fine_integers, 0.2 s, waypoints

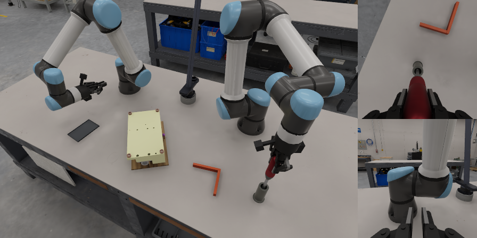R 308 -391 198, -97 18 -17, 18 98 1, 14. L 473 560 253, 2 -3 -100, -89 -46 0, 33. Camera 1020 484 911, -63 -35 -69, -46 89 -2
30785,-39076,19844,-1464,-17362,-1406,1374,47263,56007,25276,26674,-16318,420,3301

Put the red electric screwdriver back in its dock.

30767,-39082,19870,-1448,-17360,-1426,1374,47251,55885,22490,26695,-16326,425,2379
